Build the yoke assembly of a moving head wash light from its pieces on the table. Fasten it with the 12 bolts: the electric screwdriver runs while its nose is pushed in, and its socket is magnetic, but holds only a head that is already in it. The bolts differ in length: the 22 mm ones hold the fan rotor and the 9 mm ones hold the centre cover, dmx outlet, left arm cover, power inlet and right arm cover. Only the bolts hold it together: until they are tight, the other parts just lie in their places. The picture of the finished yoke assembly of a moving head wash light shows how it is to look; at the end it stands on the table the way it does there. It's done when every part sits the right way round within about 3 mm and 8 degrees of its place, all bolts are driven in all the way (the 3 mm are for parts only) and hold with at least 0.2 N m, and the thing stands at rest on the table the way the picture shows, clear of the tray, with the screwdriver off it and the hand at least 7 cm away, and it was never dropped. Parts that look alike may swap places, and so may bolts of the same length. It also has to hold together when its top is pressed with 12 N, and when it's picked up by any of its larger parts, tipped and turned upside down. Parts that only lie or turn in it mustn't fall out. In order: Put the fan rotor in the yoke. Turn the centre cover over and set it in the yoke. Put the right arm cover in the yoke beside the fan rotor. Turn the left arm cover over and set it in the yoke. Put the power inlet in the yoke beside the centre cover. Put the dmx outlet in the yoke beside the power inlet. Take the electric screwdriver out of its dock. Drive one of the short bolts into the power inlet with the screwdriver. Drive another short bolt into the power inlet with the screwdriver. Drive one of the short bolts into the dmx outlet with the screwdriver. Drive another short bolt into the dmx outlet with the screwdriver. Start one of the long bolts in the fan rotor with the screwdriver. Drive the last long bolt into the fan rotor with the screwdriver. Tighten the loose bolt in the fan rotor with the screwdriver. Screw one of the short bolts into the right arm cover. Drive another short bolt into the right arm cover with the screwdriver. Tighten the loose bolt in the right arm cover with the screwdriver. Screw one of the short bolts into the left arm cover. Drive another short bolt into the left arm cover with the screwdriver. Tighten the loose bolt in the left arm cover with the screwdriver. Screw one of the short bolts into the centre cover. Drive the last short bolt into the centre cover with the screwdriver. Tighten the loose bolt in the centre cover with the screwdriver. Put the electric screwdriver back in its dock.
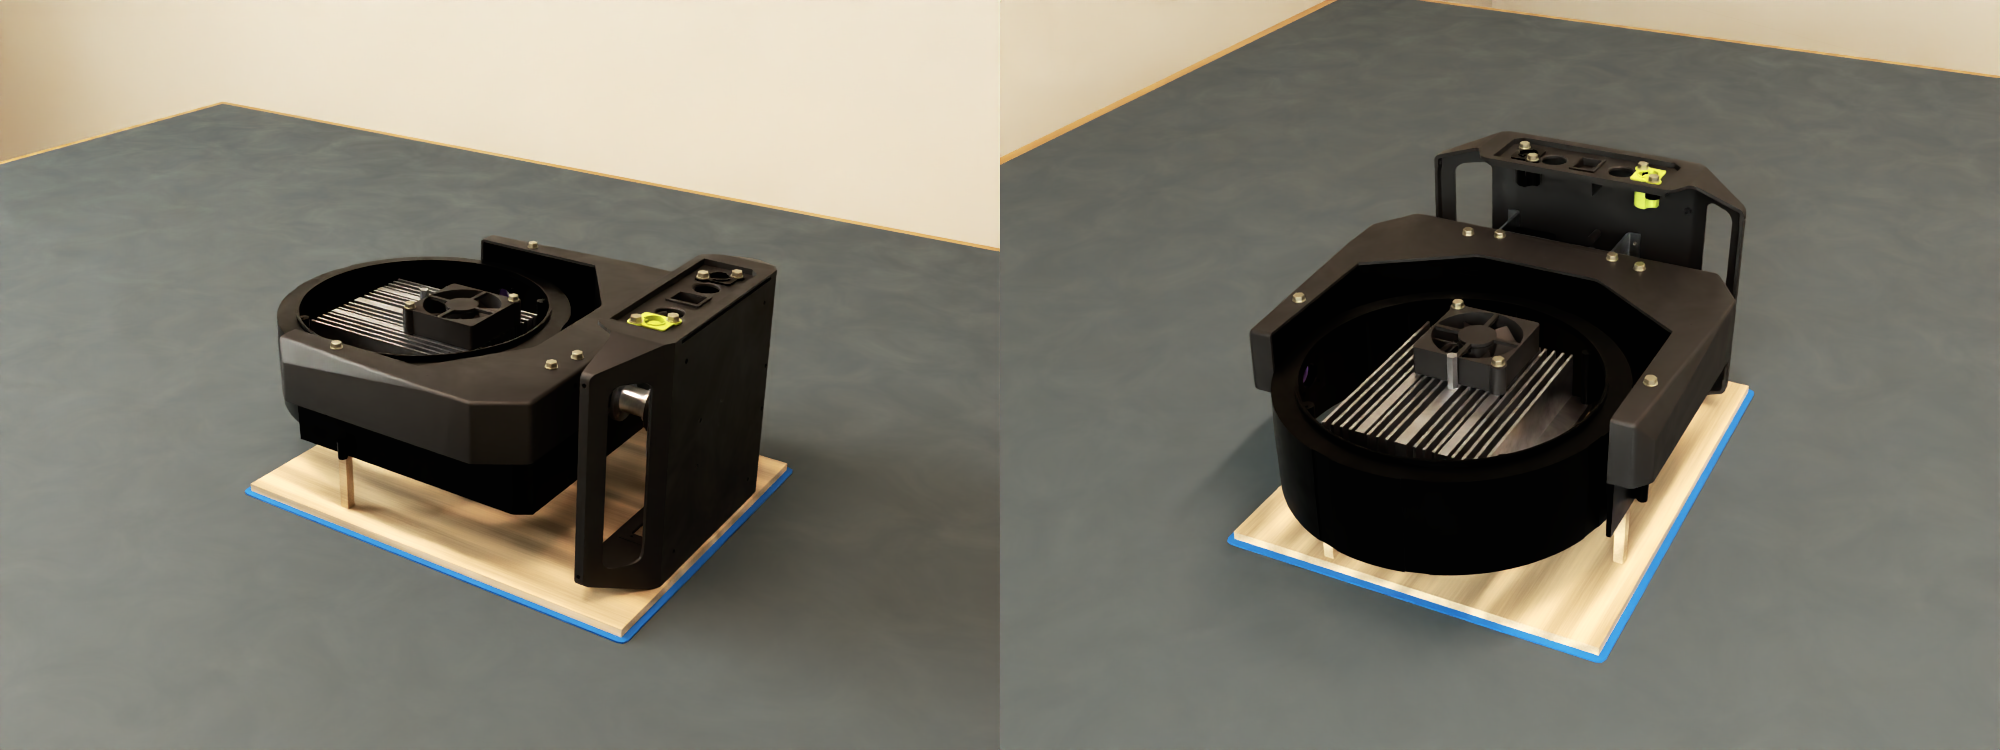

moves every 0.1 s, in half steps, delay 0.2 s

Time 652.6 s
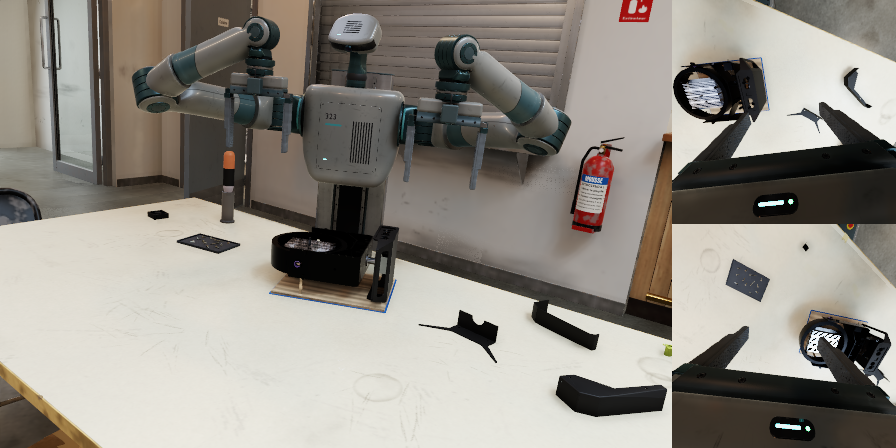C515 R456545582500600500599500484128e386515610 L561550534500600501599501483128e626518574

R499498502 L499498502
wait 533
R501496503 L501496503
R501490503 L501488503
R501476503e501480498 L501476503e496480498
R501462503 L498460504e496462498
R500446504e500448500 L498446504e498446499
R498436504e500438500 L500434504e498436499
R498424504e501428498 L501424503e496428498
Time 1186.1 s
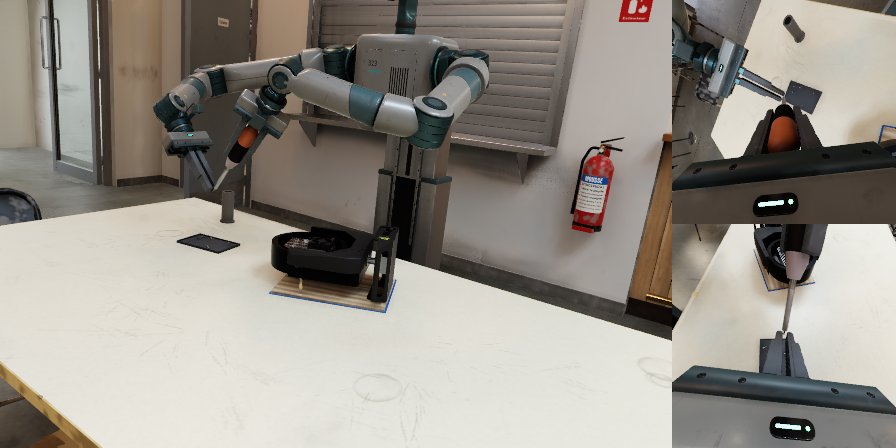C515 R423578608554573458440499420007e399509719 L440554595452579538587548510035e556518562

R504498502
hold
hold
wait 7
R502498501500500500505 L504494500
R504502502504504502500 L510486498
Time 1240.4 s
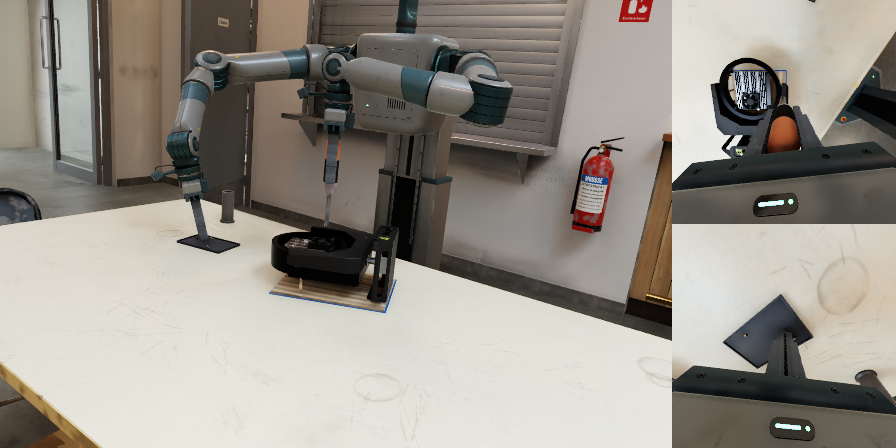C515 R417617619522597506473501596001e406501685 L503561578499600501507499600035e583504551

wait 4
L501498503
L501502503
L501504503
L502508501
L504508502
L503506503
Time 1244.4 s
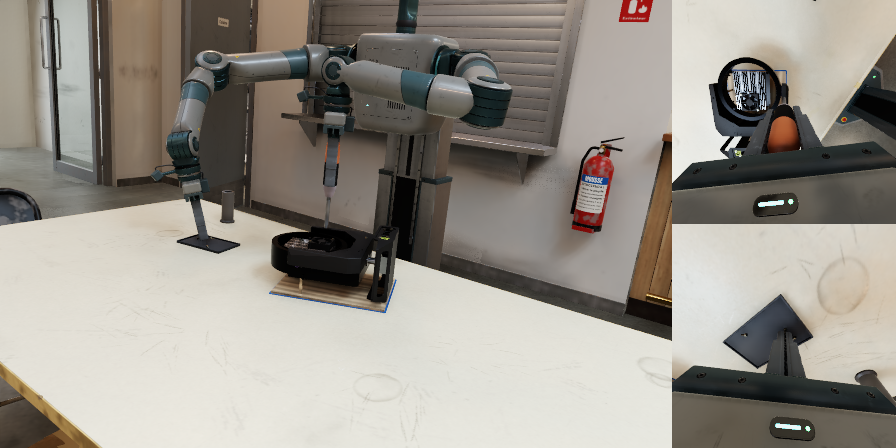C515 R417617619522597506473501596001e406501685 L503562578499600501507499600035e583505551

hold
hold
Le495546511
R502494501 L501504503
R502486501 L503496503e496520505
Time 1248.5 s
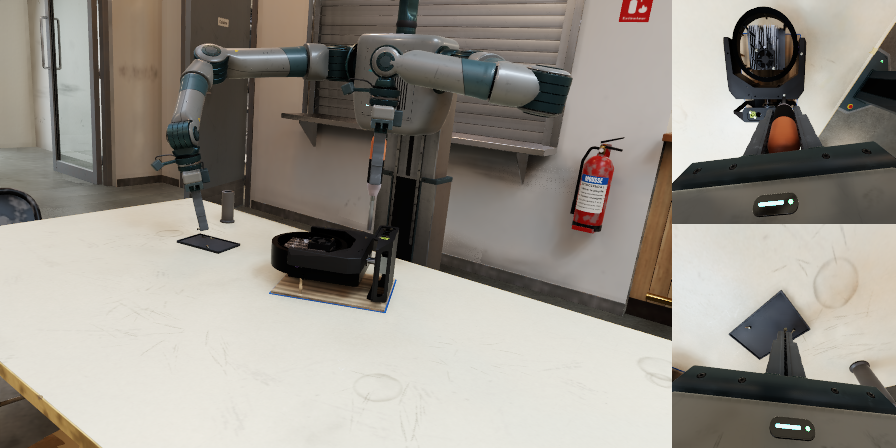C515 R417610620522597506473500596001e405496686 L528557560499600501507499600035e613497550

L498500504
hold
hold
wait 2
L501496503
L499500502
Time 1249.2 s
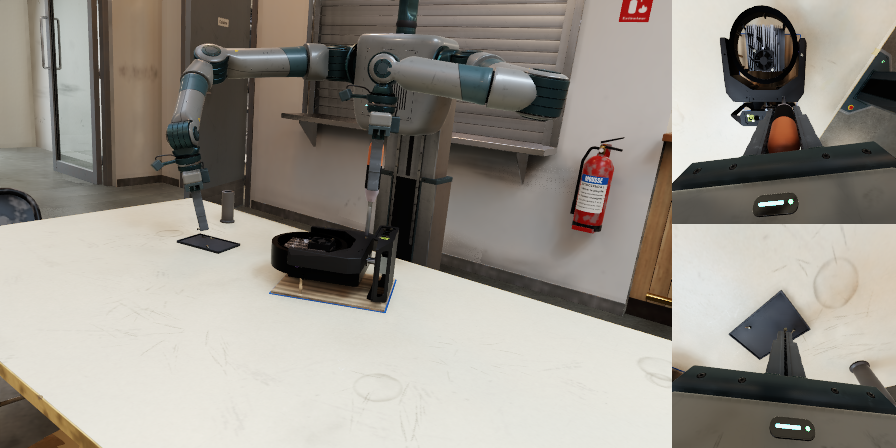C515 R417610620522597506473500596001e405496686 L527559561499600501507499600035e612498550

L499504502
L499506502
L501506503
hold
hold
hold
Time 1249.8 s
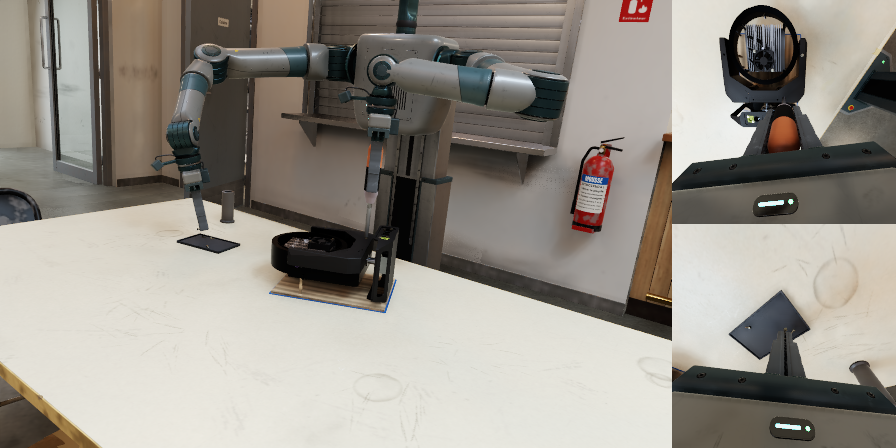C515 R417610620522597506473500596001e405496686 L527561561499600501507499600035e612499550

hold
hold
hold
L504502502
L504504502
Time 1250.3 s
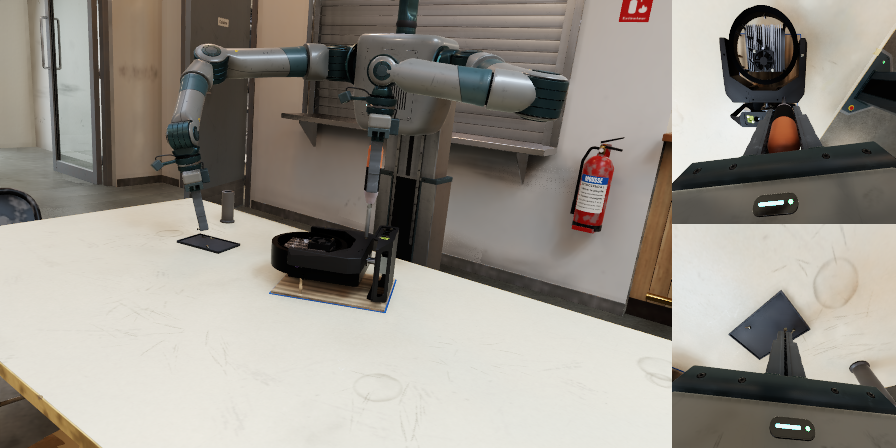C515 R417610620522597506473500596001e405496686 L527561561499600501507499600035e612499550

L504506502
hold
L502506501
L502506501
hold
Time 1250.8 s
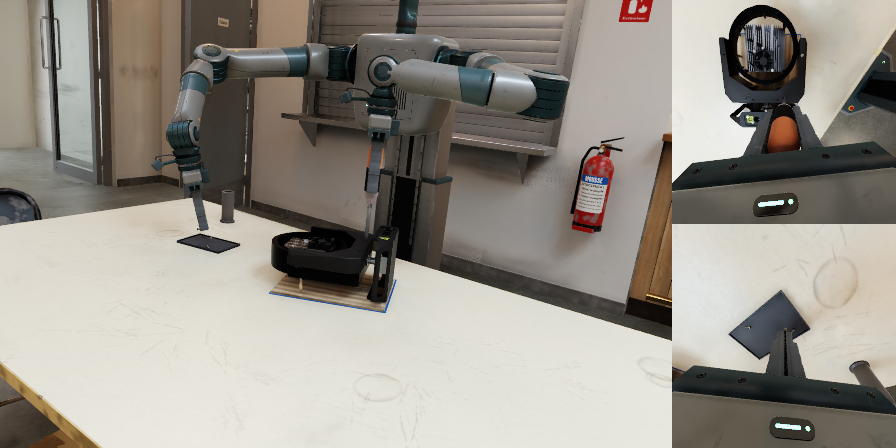C515 R417610620522597506473501596001e405496686 L527561561499600501507499600035e612499550

L501506503
hold
L502506501
hold
hold
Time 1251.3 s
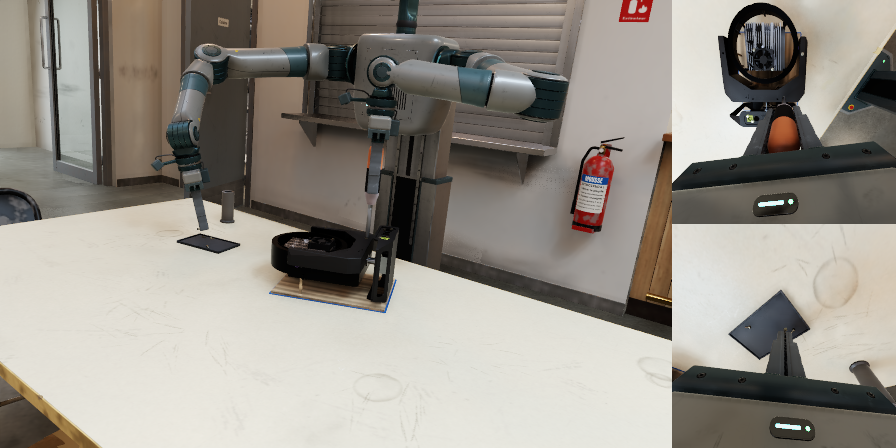C515 R417610620522597506473501596001e405496686 L527561561499600501507500600035e612499550

L501504503
L501506503
hold
hold
hold
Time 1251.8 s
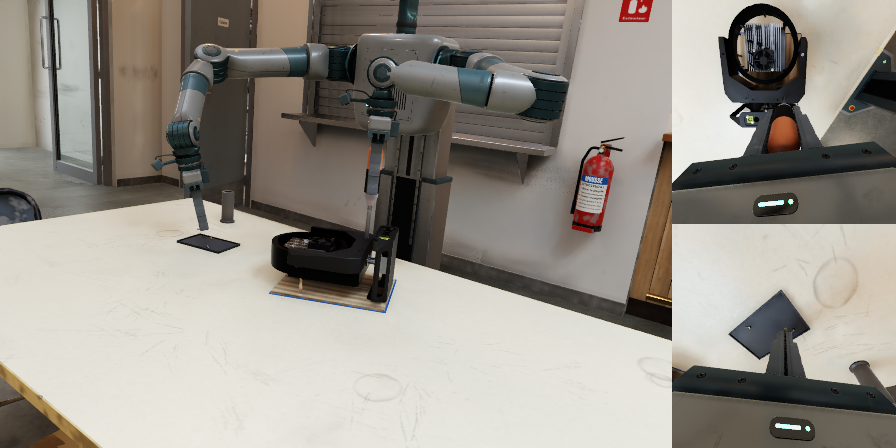C515 R417610620522597506473501596001e405496686 L527562561499600500507500600035e612499550

hold
L501506503
hold
hold
L501506503
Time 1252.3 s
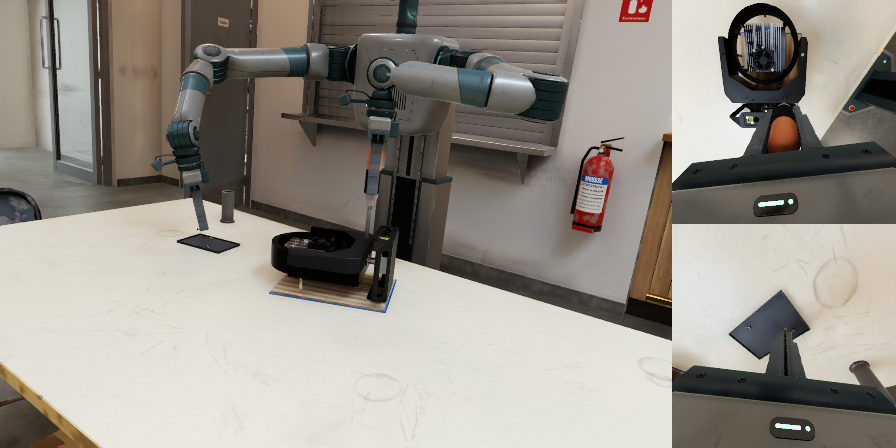C515 R417610620522597506473500596001e405496686 L527562561499600500507500600035e612499550

hold
hold
L502506501
hold
hold
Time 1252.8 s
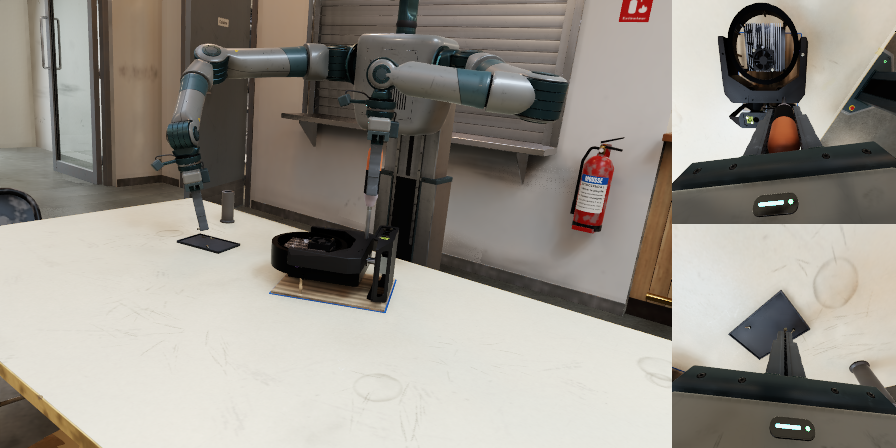C515 R417610620522597506473501596001e405496686 L527562561499600500506500600035e612500550

L501506503
hold
L501508503
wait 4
L504506502
hold
hold
hold
L501506503e487586514
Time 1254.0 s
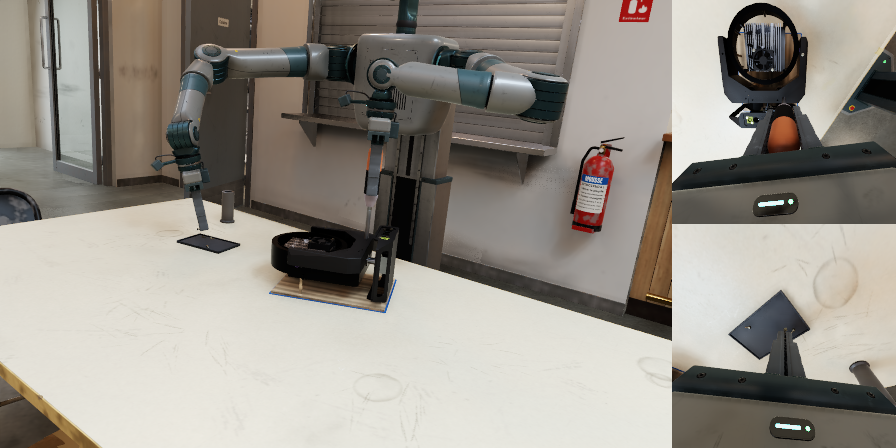C515 R417610620522597506473501596001e405496686 L527562561499600501507499600035e612500550

R500496500498496499500 L501502503
R501492498496490500500 L502498501
R501484498492478499500 L502488501
R503472499486464498500 L504478502
R503462499479448497500 L500466504
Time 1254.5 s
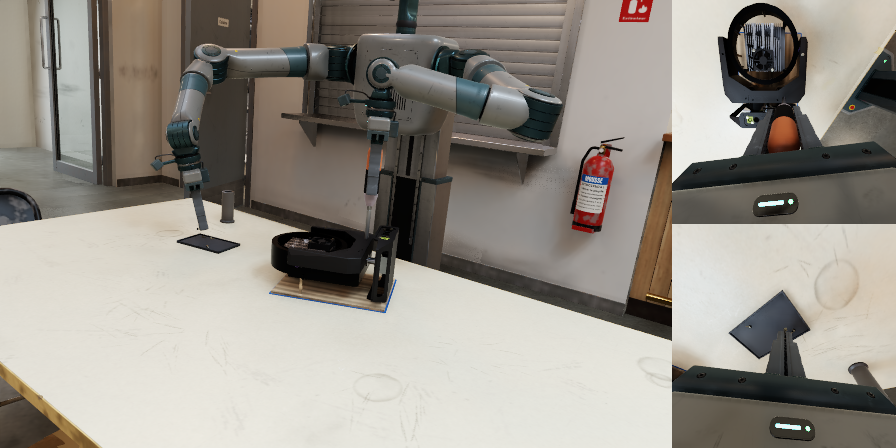C515 R417609619522597505468503595001e405496687 L527562561499600501507499600035e611509551

R502454496473436497500 L496452509e491462491
R505450494469430495500 L480446515503500503500e483454490
R506450492469428495500 L459450519507500510500
R508450493469426495500 L434454525511500514500
R509450491469426497500 L407454535515500520500
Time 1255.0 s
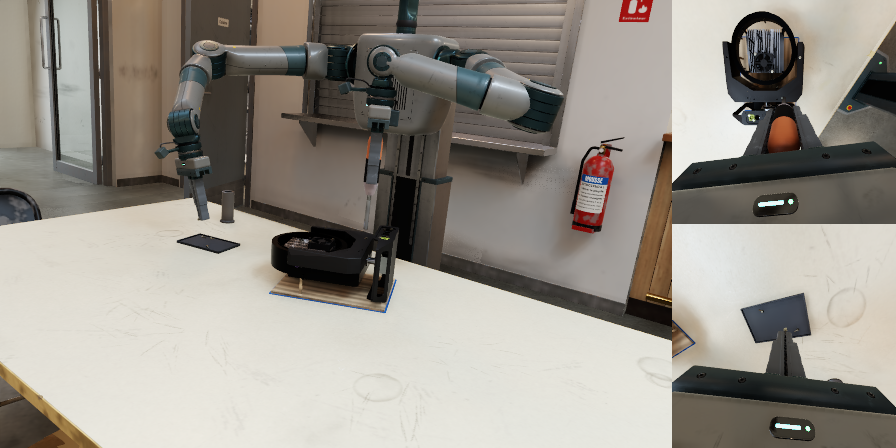C515 R417600618524597497431519569001e402493694 L524554562497600502507498600035e609503550

R509448489468426499500 L389456542516500523500
R512450488467428500500 L377458547519500526500
R514450489466428502500 L375468548519500526500
R516454485466428502500 L373480548519500526500
R517454481465428504500 L372490549519500526500
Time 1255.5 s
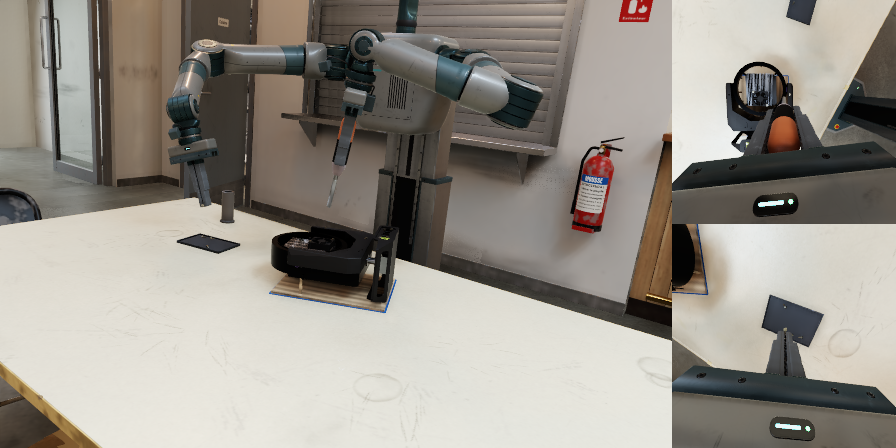C515 R419590615528595488406530518001e399492702 L502546570482597515508487599035e595504550

R515456481464428506500 L370494553518500528500
R514454480464428508500e498500510 L370496553518500528500
R513452482463428509500 L370496553518500528500
R513456482463430509500 L371496551519500526500
R514468484465434510500 L378494550519500526500
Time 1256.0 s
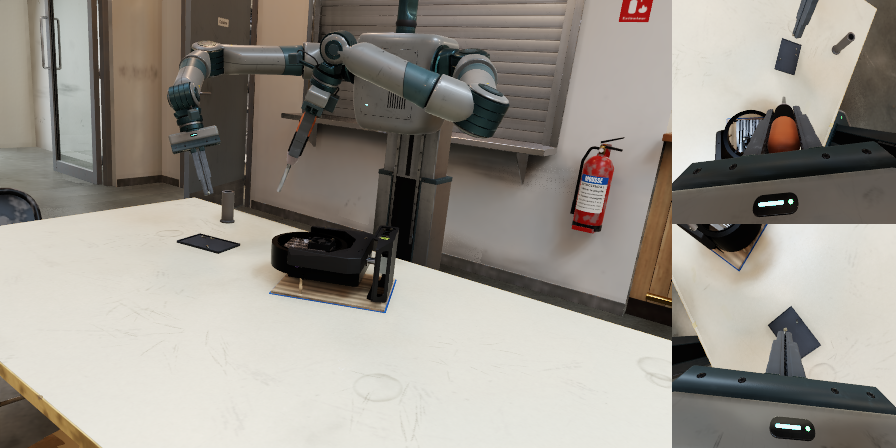C515 R421580611532593480411523461001e398491706 L474545581464589528512475596035e579511553

R513484486467442509500 L389500546517500525500
R514498489472450509500 L404512538514500522500
R512504492479462508500 L422526531511500518500
R510506493484472506500 L440538525508500512500
R506506496489482504500 L458538520505498509500
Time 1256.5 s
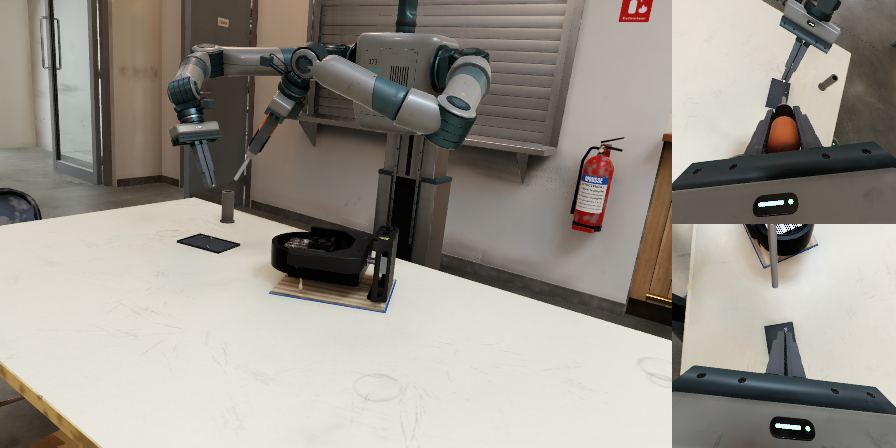C515 R424577608536590473434504425001e398494709 L451546590451578539517465592035e565519559

L475530515
L488518512
hold
hold
hold
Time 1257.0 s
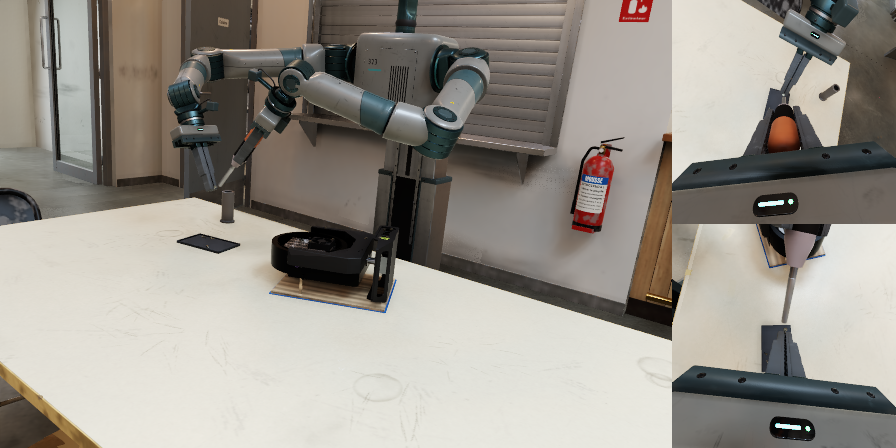C515 R424578607536589472440499420001e398496709 L444553593448576540517464592035e561524562

hold
L503496499
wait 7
L502496501
L497494501
L495492502
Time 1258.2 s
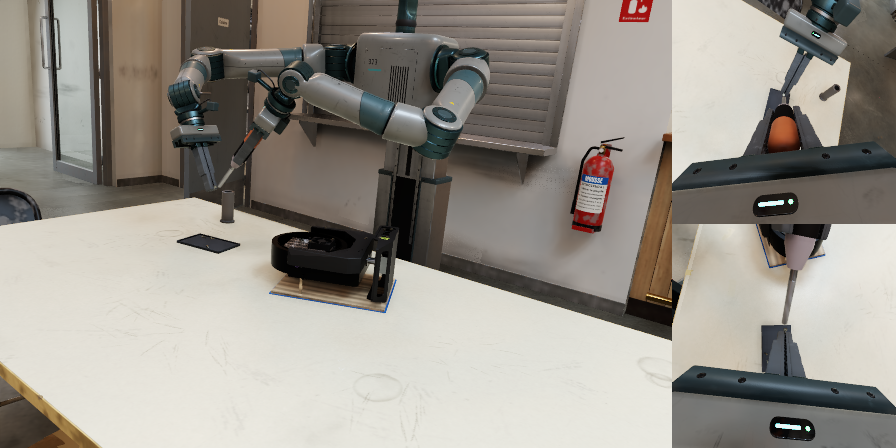C515 R424578607536589472440499420001e398496709 L444553593448576540517464592035e561524562

L492492503
L492492503
R502494501
hold
L504496500
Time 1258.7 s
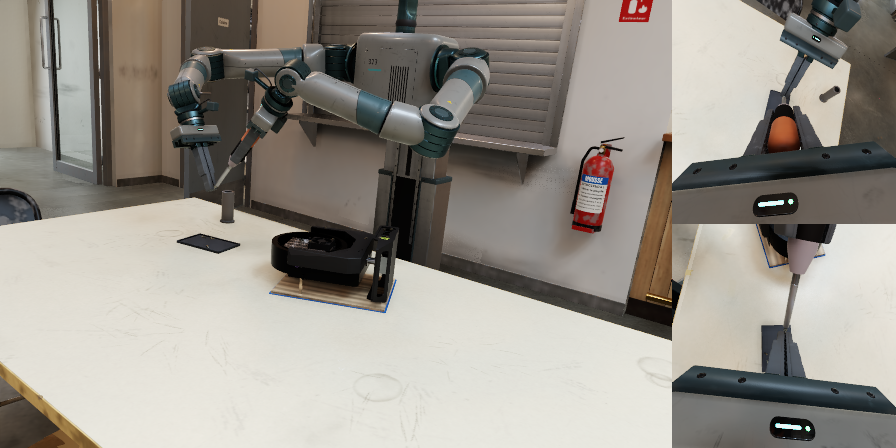C515 R424578607536589472440499420001e398496709 L442552593448576540517464592035e559523563

R504498502
hold
hold
hold
hold
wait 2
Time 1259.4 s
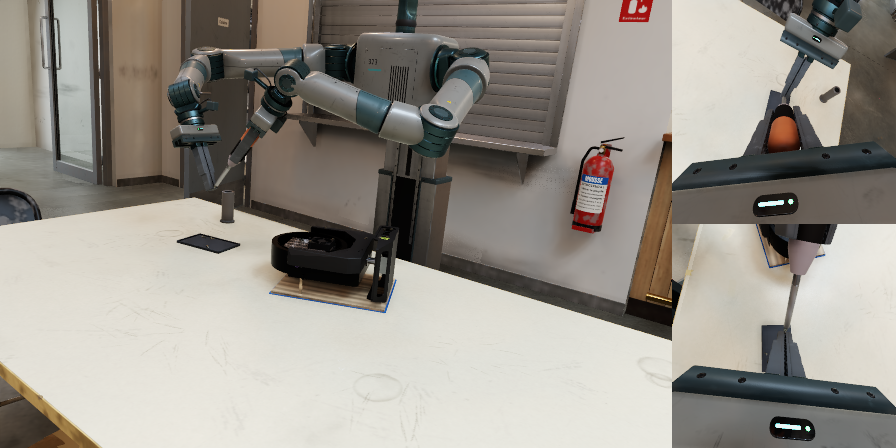C515 R424578608536589472440499420001e398496709 L442552593448576540517464592035e559523563

hold
L504496502
hold
L503498503
hold
L503500503
hold
L503498503
hold
L502498501
hold
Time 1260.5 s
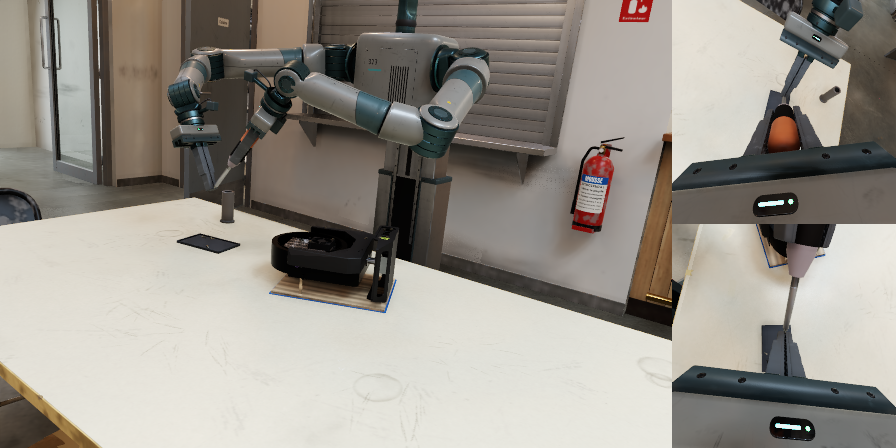C515 R424578608536589472440499420001e398496709 L442553594448576540517464592035e559523563

L504500500
L506500501497504503500
L505498502490512507500
L503498503481528513500
L501496503468546523500
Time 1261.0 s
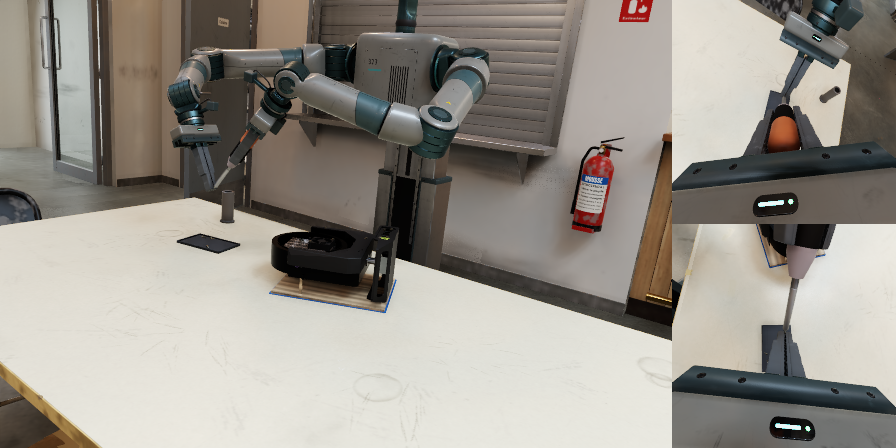C515 R424578608536589472440499420001e398496709 L442553594448575540519464592035e560524563

L502496501457566531500
L503496499447578540500
L503496499443586542500
L504496500440590545500
L503494499443588544500
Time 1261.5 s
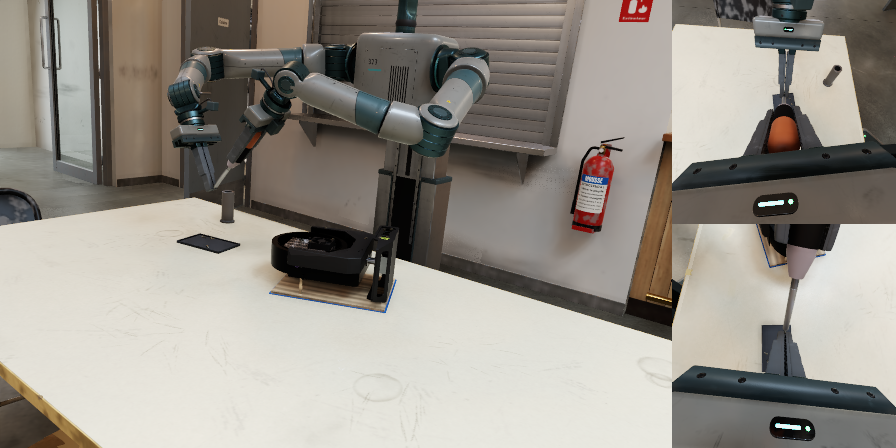C515 R424578608536589472440499420001e398496709 L442553594448576540558497581035e559523563

L502496501446584541500
L502496501453572536500
L503498503461558528500
L504498502473542521500
hold
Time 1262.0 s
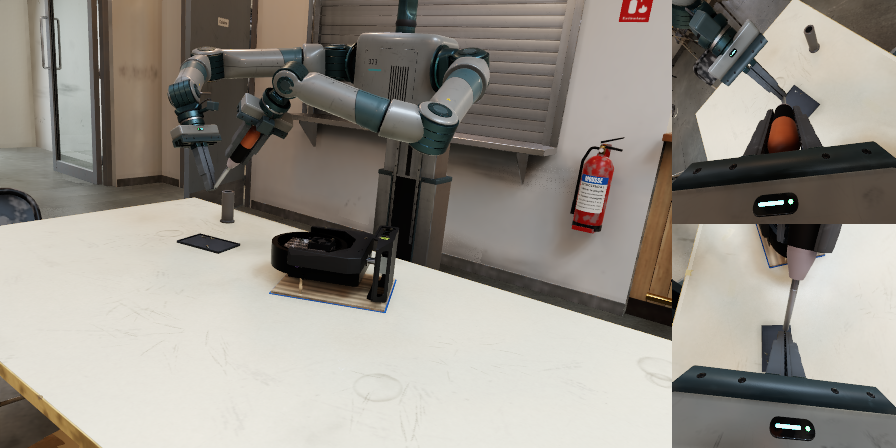C515 R424578608536589472440499420001e398496709 L441554594449576540586543528035e559521562

hold
hold
hold
hold
hold
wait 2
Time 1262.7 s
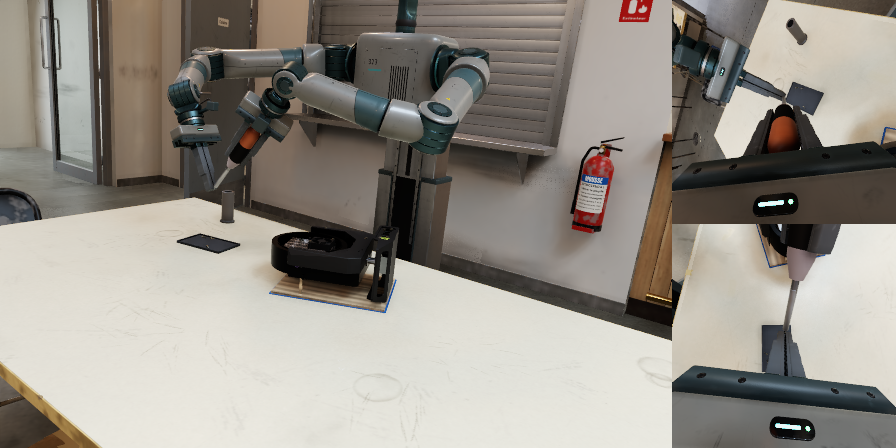C515 R424578608536589472440499420001e398496709 L441554594449576541585551511035e559521562

hold
L504496502500502500500
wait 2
L501494503
L502494501
L504494502500500500500
hold
L505494502
L504494502503498499500
L501494503505494498500
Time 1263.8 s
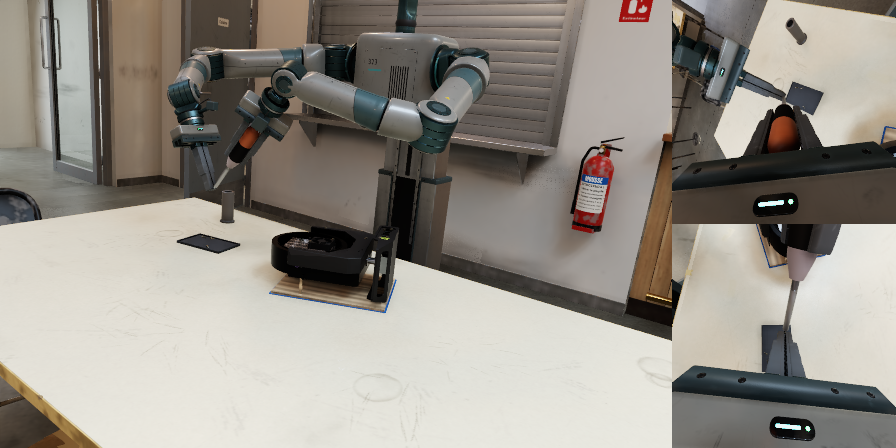C515 R424578608536589472440499420001e398496709 L441553594449576540585551511035e558521562

L499494502510486492500
L500496500518474489500
L502496501529456480500
L504496500539440472500
L506494501546428466500
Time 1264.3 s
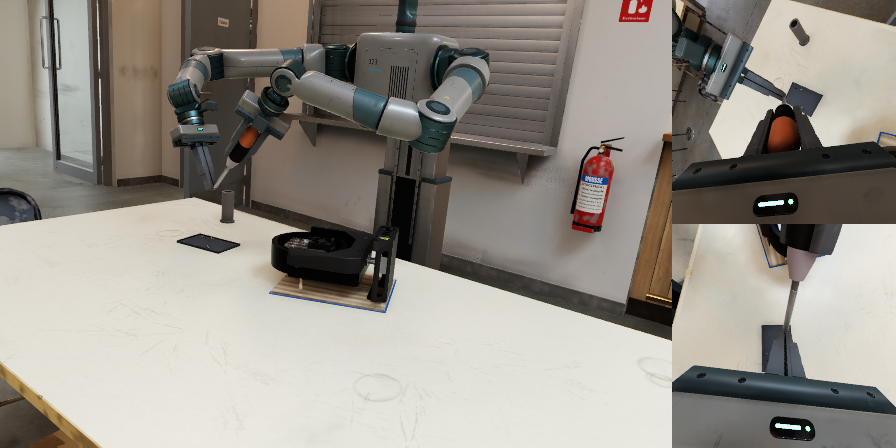C515 R424578608536589472440499420001e398496709 L441553594450577540587544523035e558521563

L505494502552422462500
L505496502553420460500
L505496502555420461500
L504496502553422460500
L504498500552426462500
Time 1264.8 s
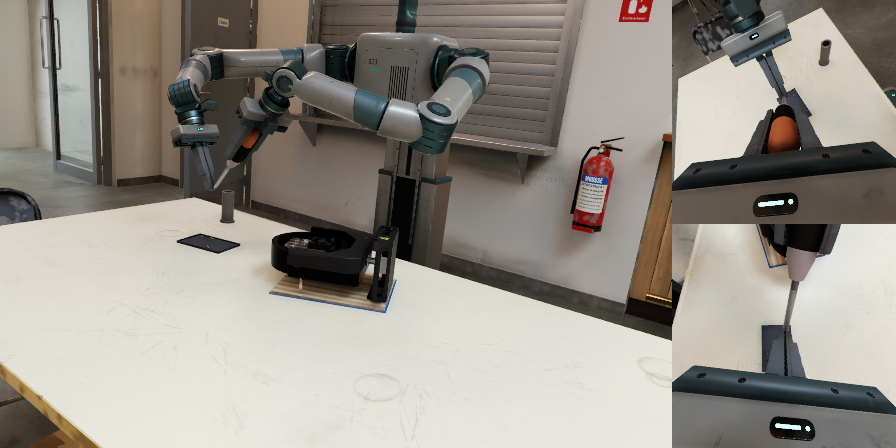C515 R424578608536589472440499420001e398496709 L441553594449576540567506574035e558522563

L504498502544436467500
L503498503533450476500
L503498503520470485500
hold
hold
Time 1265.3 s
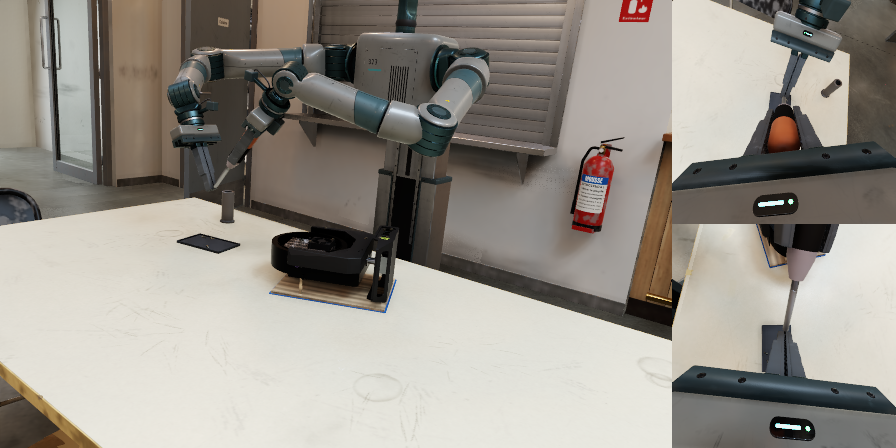C515 R424578608536589472440499420001e398496709 L441553594449576540522467592035e558523563

hold
hold
hold
hold
R504496500
